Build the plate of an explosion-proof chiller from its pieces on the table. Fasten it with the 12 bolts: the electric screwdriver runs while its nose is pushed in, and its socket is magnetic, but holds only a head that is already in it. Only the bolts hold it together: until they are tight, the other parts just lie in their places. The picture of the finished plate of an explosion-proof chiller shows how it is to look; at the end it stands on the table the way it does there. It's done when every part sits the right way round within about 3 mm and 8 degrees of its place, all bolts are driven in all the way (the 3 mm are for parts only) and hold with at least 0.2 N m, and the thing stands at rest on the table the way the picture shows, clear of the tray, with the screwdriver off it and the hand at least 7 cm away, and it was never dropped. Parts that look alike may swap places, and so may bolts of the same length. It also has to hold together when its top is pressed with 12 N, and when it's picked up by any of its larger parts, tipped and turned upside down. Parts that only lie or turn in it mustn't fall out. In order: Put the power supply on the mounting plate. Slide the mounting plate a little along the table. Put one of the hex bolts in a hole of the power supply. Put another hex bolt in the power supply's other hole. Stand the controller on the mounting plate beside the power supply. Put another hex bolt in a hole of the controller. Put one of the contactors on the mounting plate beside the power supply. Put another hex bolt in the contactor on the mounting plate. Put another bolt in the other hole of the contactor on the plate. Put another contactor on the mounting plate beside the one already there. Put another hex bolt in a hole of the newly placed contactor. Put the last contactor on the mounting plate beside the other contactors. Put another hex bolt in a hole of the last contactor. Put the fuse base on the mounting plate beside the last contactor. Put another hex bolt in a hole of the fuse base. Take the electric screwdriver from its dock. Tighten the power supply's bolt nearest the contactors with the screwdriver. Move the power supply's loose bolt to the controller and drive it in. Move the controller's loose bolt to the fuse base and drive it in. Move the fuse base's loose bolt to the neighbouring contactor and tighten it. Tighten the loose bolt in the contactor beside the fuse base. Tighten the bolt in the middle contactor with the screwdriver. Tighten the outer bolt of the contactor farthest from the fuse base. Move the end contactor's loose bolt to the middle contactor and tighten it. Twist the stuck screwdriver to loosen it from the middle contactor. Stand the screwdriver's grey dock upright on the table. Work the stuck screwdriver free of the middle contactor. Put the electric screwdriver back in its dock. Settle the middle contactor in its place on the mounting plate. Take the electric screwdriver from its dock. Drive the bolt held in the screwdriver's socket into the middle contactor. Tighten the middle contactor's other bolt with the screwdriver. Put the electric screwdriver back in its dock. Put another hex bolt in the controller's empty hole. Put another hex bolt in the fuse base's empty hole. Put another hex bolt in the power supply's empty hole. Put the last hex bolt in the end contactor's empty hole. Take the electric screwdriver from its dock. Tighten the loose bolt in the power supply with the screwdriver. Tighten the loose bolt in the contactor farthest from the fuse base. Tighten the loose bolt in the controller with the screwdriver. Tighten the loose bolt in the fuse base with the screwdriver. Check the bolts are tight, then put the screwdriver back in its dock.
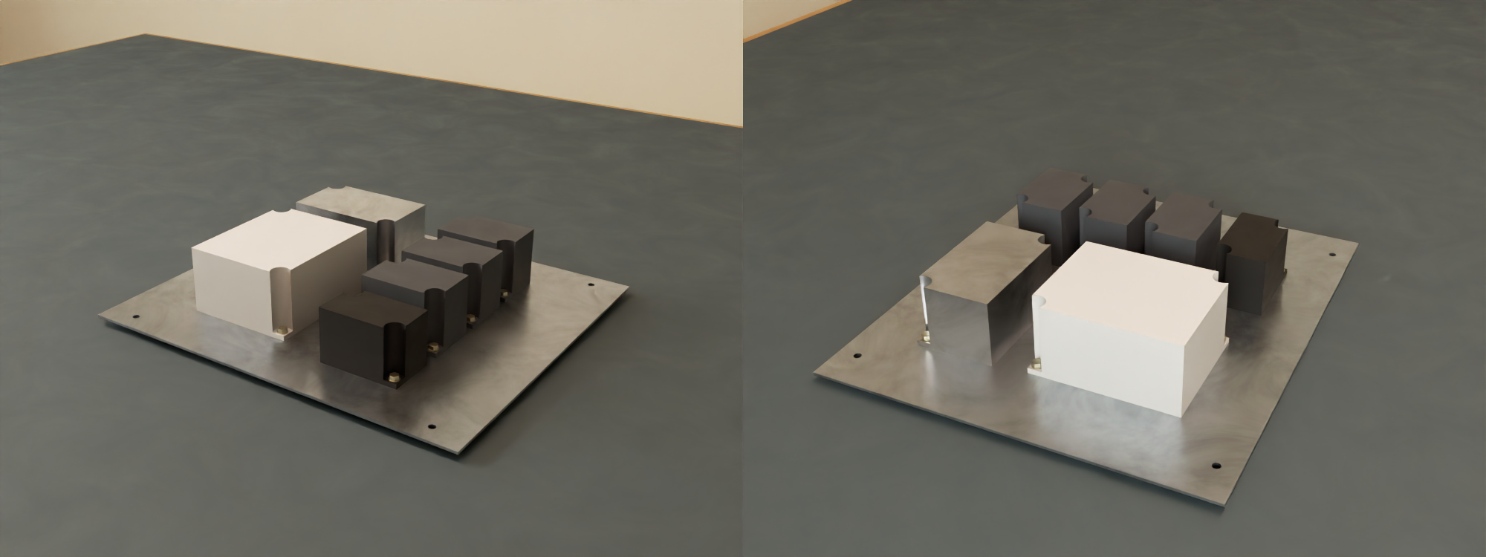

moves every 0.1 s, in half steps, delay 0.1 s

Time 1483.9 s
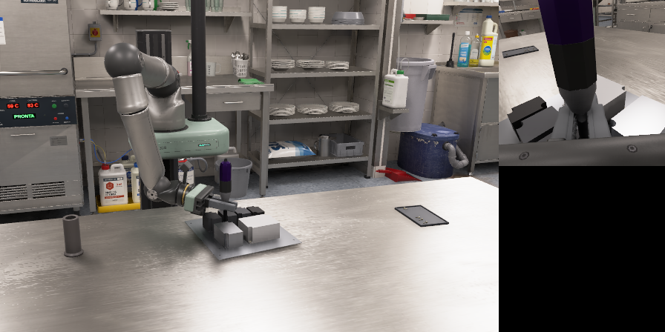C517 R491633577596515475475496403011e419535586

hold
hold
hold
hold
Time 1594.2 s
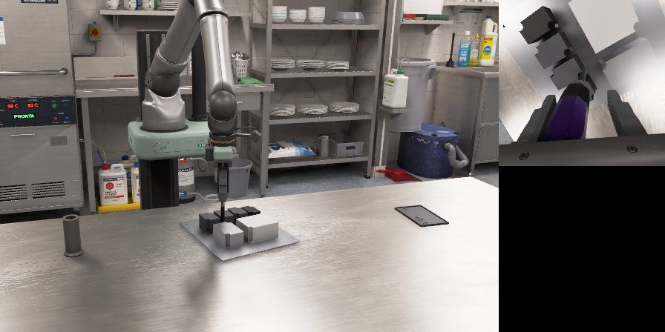C517 R482619576498600507511507401084e468489627

R501494504496486498500
R501494507496478498500
R499494508496468498500
R498494507494460500500
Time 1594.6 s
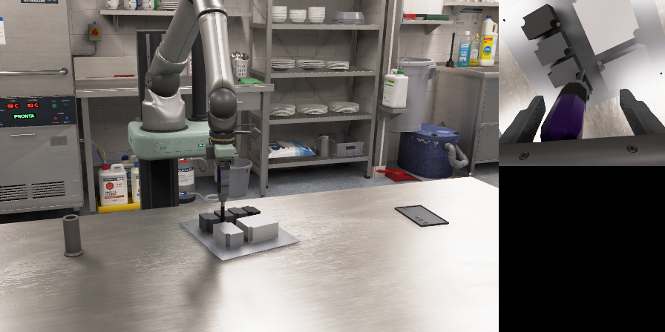C517 R483617576499600504522504402084e467487628

R498496507493452498500
R500500506496448498500
R500500503497446500500
R501498502499442498500
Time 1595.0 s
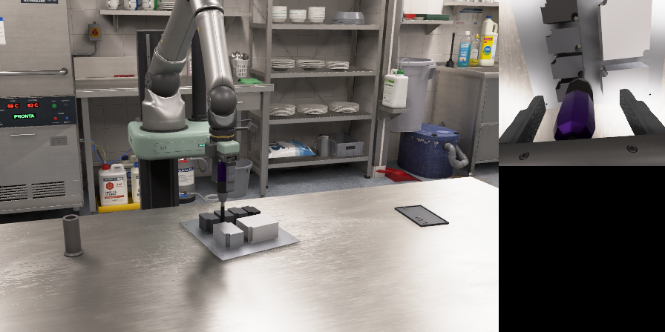C517 R483616578499600500554500416084e463485629

R500498503500442500500
R498500501500442500500
R500502500500440500500
R499500498500440500500
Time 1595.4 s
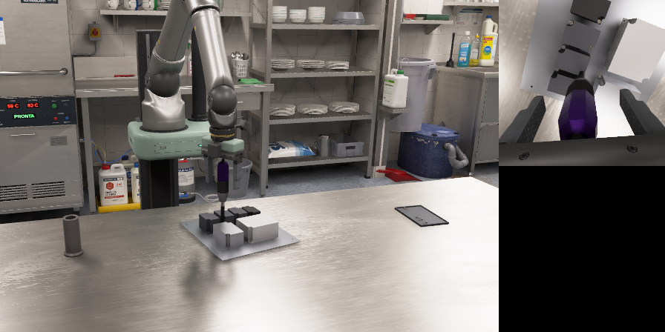C517 R484616578500600499586499449084e459484627

R500500500500442500500
R498500501500442500500
R497500500500440500500
R499500498500442500500
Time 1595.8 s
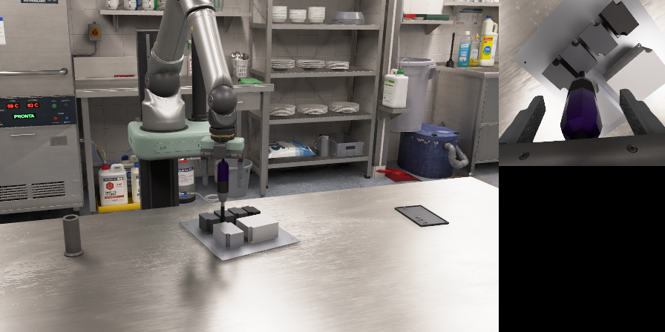C517 R485616579501600499600499493084e455484625

R502500499500442500500
R503500500500442500500
R500500500500446500500
R500500500500454500500
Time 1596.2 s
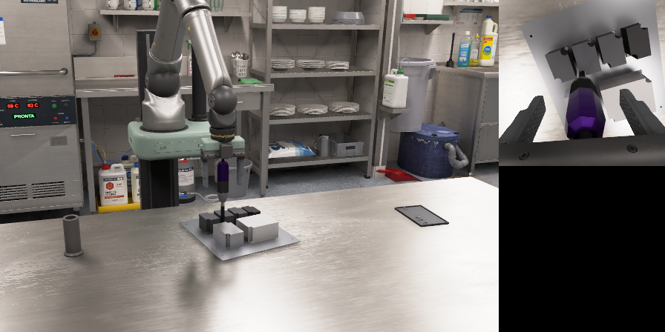C517 R485616580501600499593499538084e452485623

R500500500500468500500
R500500500500480500500
R500500500500490500500
hold
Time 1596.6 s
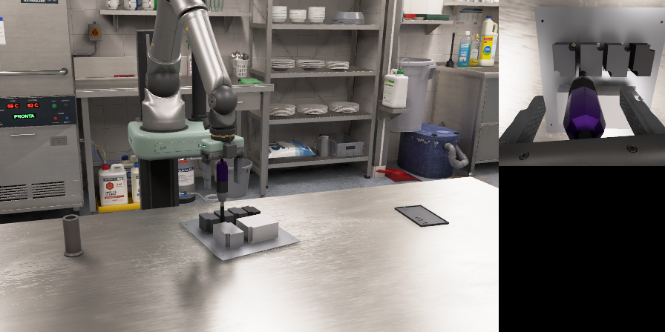C517 R485616580501600499579499561084e449485621

hold
hold
hold
hold
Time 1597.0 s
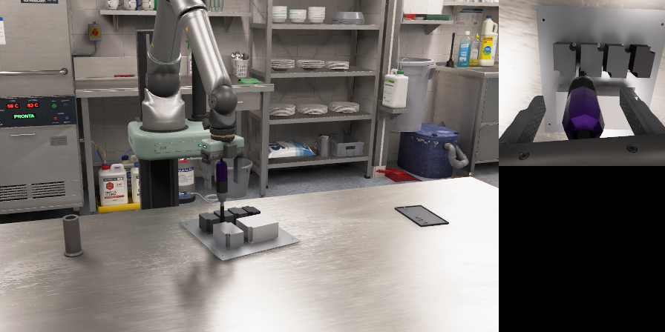C517 R485616580501600499578499562084e449485621

hold
hold
hold
hold
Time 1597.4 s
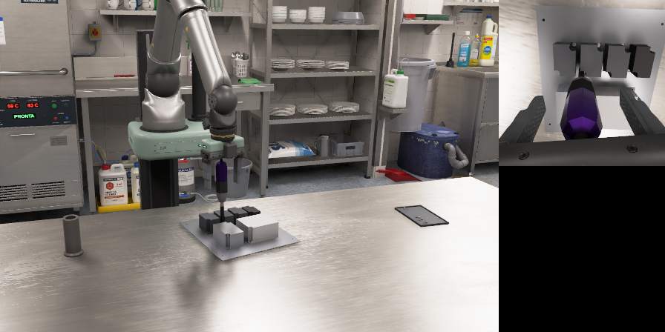C517 R485616580501600499579499562084e449485621

hold
hold
hold
hold
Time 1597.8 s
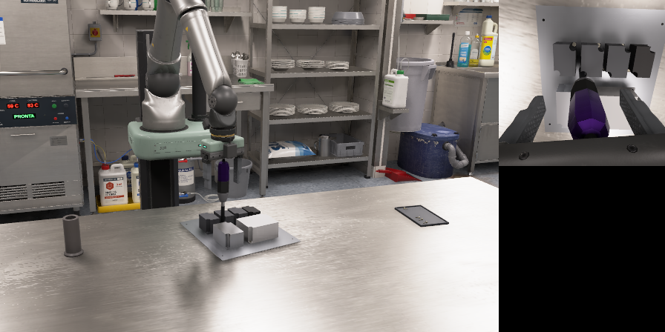C517 R485616580501600499579499562084e449485621

hold
hold
hold
hold
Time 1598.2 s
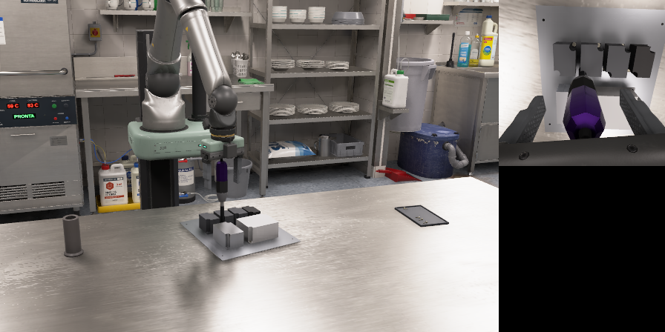C517 R485616580501600499579499562084e449485621

hold
hold
hold
hold
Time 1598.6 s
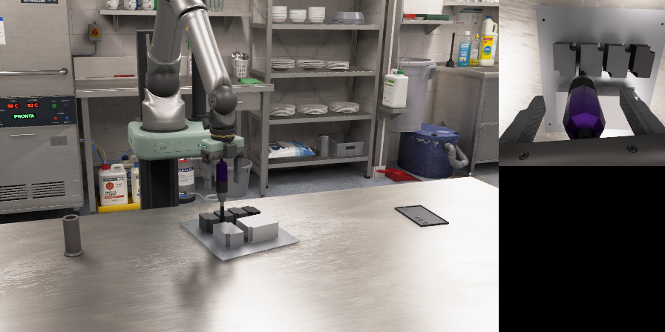C517 R485616580501600499579499562084e449485621

hold
hold
hold
hold
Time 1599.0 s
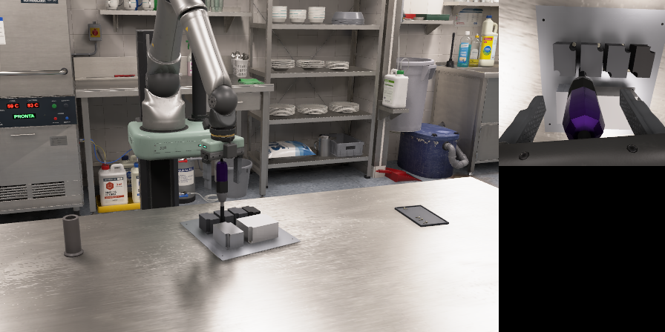C517 R485616580501600499579499562084e449485621

hold
hold
hold
hold
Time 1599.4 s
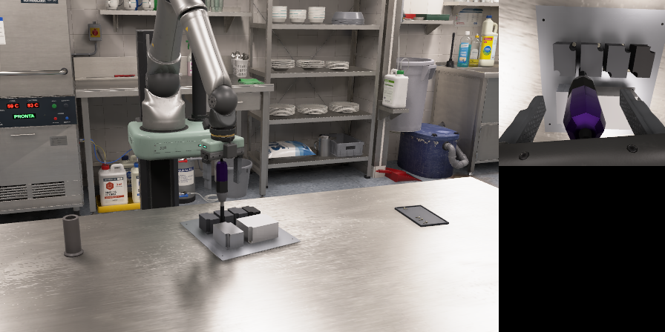C517 R485616580501600499579499562084e449485621

hold
hold
hold
hold
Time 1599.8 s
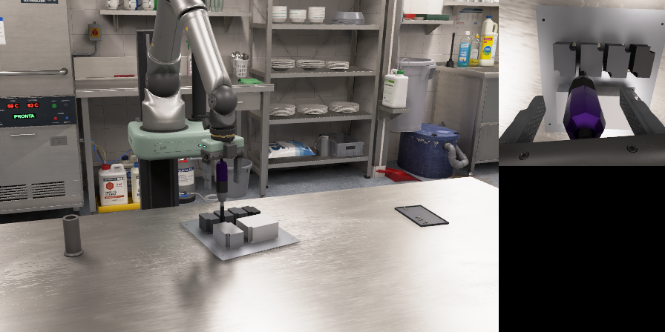C517 R485616580501600499579499562084e449485621

hold
hold
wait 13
R500500500500500500466
hold
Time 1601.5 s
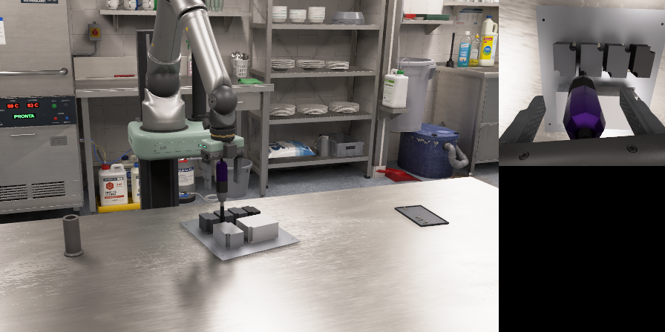C517 R485616580501600499579499562084e449485621

R498502501
R500504503497500500500
R500506503
R498506504496500498500
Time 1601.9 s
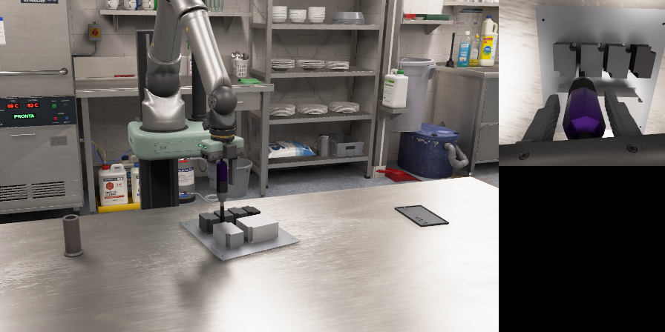C517 R485617581501600498579500562050e450485621

R498508504494500500500
R500506503
R501506502497500500500
hold
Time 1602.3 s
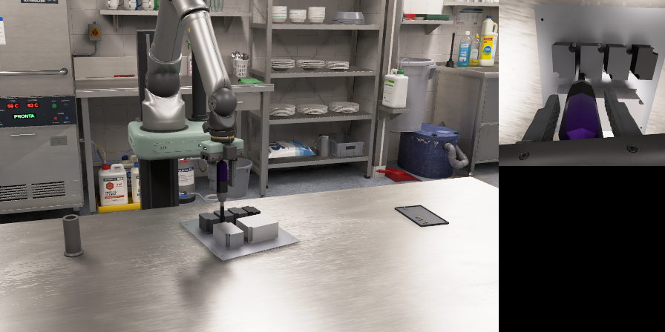C517 R485618581502600495579502562050e451485622

hold
R500500500
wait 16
R500500500500500500460
R500500500500500500460
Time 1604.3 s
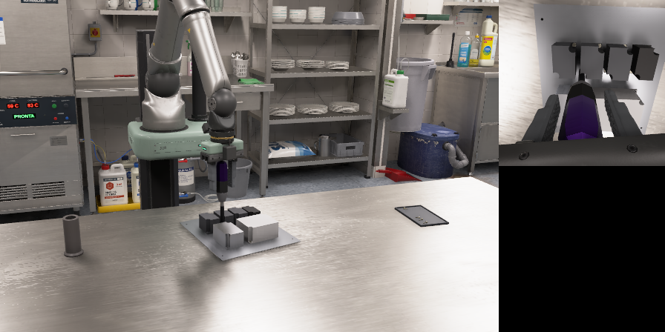C517 R485619581502600495579502562050e451485622

R500500500500500500460
hold
hold
hold
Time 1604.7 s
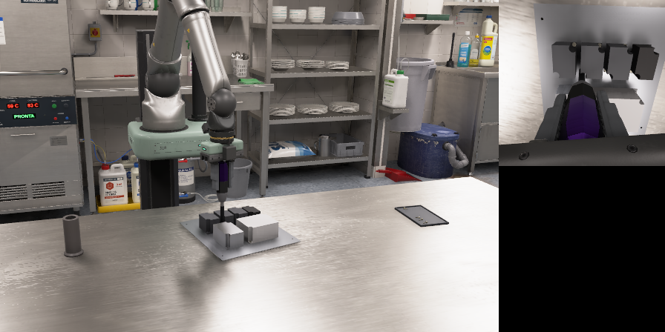C517 R485619581502600495579502562033e451485622

hold
hold
hold
hold
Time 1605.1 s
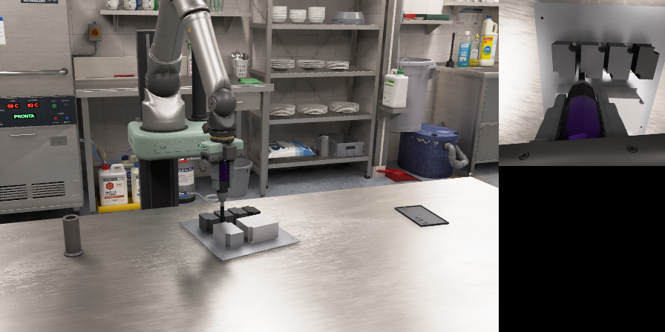C517 R485619581502600494578502562032e451485622

hold
hold
hold
hold
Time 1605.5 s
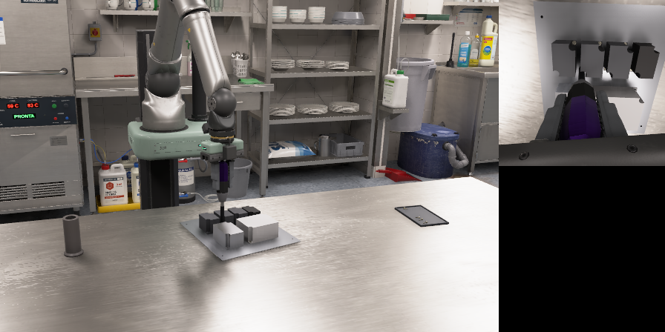C517 R485618581503600493579502562032e451485623

hold
hold
R497500500506500500500
R495498497507500496500
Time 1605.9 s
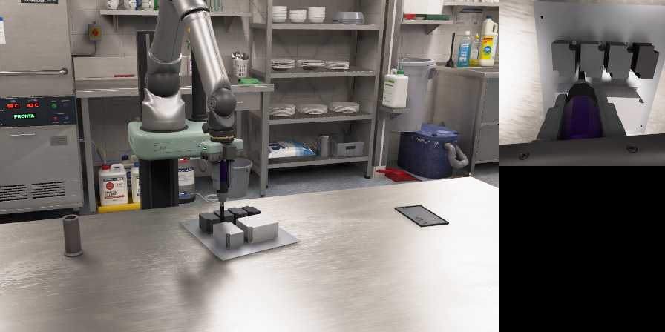C517 R485618581502600494579502562030e451485623

R493500495510500497500
R493500495510500497500
R493500495510500497500
R490500495512500495500
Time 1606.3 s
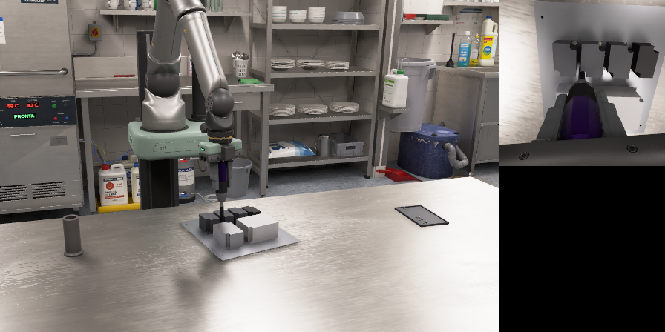C517 R485618580504600497578499562031e448485621

R491500492513500494500
R491500492513500494500
hold
hold
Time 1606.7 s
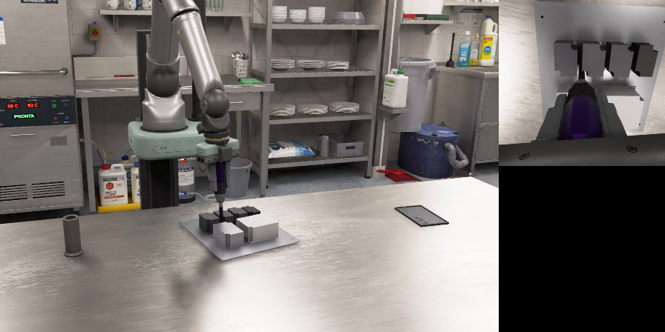C517 R484618579508600501578494562031e444487618

hold
hold
R498502501
hold
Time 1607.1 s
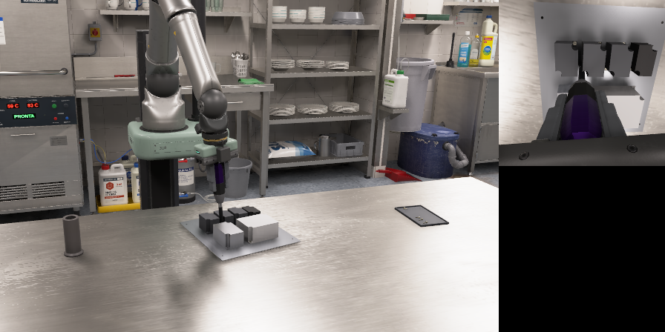C517 R483618579508600502578492562031e443487617

hold
hold
R497502500
R498504501
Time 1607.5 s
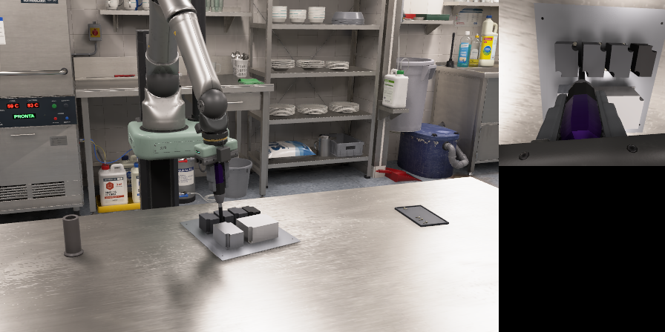C517 R483618579508600503578492562031e443487617

R497502500
hold
R496502498506500498500
R495504497505500496500
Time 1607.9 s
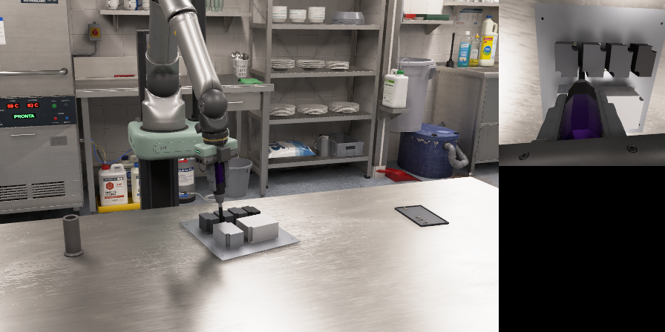C517 R483618579508600503578492562030e443487617

R495504497505500496500
R496504498505500496500
R494504500503500495500
R493504501
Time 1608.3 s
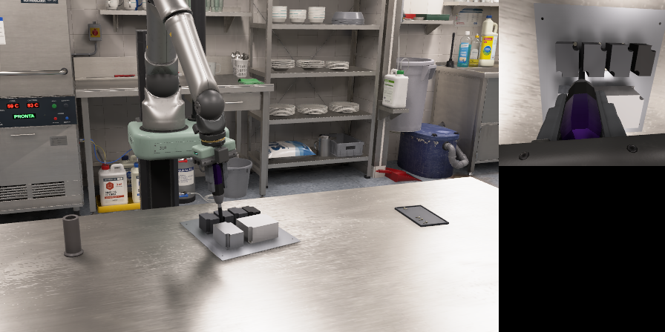C517 R482618578511599506578488562030e440488615

R493504498505500493500
R493504498506500492500
hold
hold
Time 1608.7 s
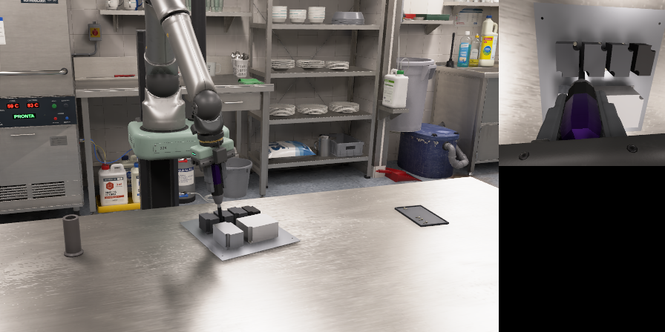C517 R482618578513599506578486562031e438488615

hold
hold
hold
hold
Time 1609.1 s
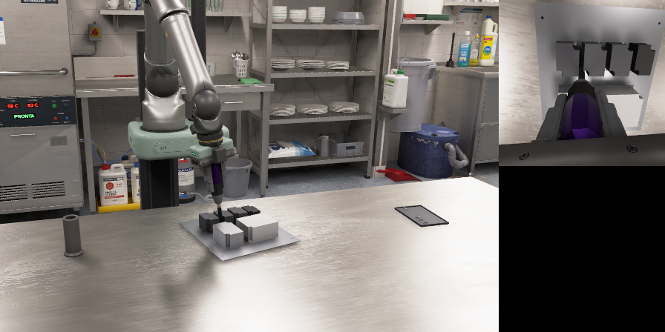C517 R482618578513599506577486562031e438488615

hold
hold
hold
R494506500
